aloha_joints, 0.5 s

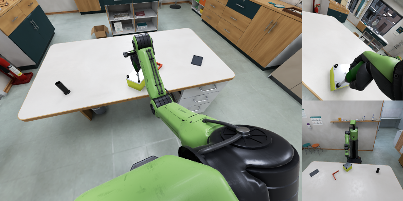R joints 45 0 87 -95 -1, 666 -152 990, 0 -1 -100, 100 2 0, 26, tips 5 23 123, 25 63 125, 5 65 125, -10 44 56. Torso joints 691. Base. Head -22 56. Camera 115 -27 1435, 52 -21 -83, -38 -93 0
[0.789, -0.006, 1.519, -1.660, -0.016, 0.27, 0.005, 0.023, 0.123, 0.025, 0.063, 0.125, 0.005, 0.065, 0.125, -0.010, 0.044, 0.056, 0.691, 0.000, 0.000, 0.000, -0.385, 0.977]

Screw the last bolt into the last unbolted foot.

[0.783, -0.002, 1.512, -1.651, -0.015, 0.13, 0.021, 0.056, 0.112, 0.021, 0.048, 0.120, 0.005, 0.050, 0.119, -0.010, 0.043, 0.056, 0.691, 0.000, 0.000, 0.000, -0.385, 0.975]
